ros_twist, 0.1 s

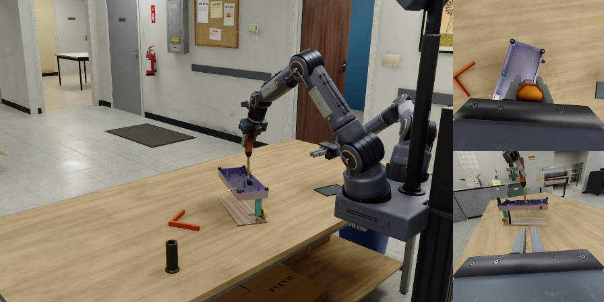R 536 -206 187, 26 96 -11, 97 -26 -1, 10. L 624 154 289, 41 -11 -91, -25 -97 0, 29. Base. Camera -645 1482 793, 70 -66 -28, -69 -73 1

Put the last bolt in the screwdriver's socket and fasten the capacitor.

right_twist: {linear: {x: 0.000, y: 0.000, z: 0.000}, angular: {x: 0.00, y: 0.00, z: 0.00}}
right_gripper: {position: 0.010}
left_twist: {linear: {x: -0.003, y: 0.007, z: -0.009}, angular: {x: 0.00, y: 0.00, z: 0.00}}
left_gripper: {position: 0.000}
cmd_vel: {linear: {x: 0.000, y: 0.000}, angular: {z: 0.00}}
